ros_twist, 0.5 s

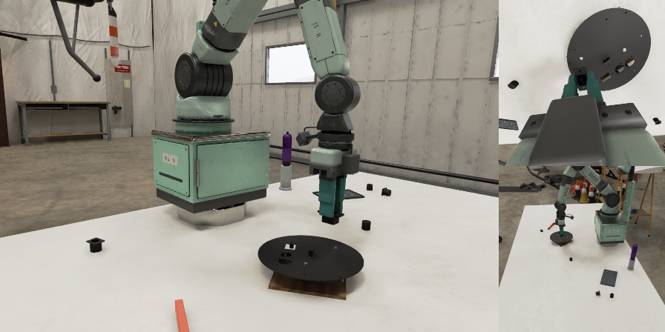R 395 6 875, 0 0 -100, 8 -100 0, 21. Camera 806 -572 1091, -74 65 -19, 66 75 2

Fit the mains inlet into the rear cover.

twist: {linear: {x: -0.031, y: -0.042, z: 0.000}, angular: {x: -0.01, y: 0.01, z: -0.71}}
gripper: {position: 0.000}
